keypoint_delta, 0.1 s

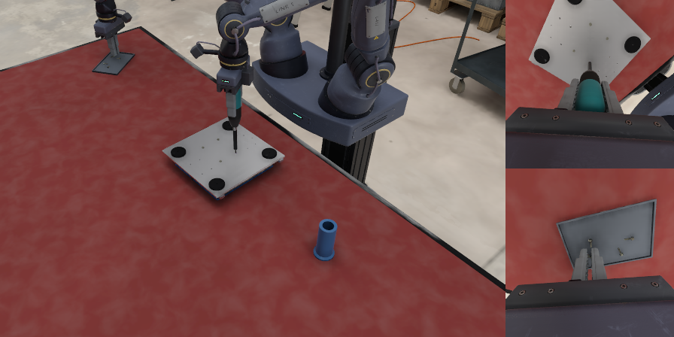R -495 840 1567, 0 100 0, -37 0 -93, 6. L -42 681 986, 0 100 0, 30 0 96, 35. Base. Camera 872, 0 67 74, 100 0 0

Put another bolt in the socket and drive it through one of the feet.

R500500500502500504498500496 L501502499489500468509500533 B500500500
